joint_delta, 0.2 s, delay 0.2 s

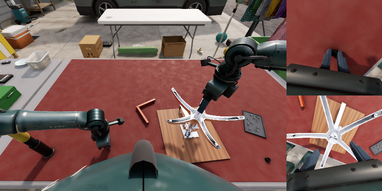R joints 112 57 -119 115 -82 76 15, 411 -249 247, 0 1 -100, 63 -78 -1, 88. L joints 62 44 -102 110 -121 69 -1, 348 168 24, 0 -1 -100, -97 -25 0, 18. Torso joints 447. Base. Head 0 47. Camera 109 0 615, 68 0 -73, 0 -100 0

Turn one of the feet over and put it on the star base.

R500500500500500500501500 L524556551552583449432496
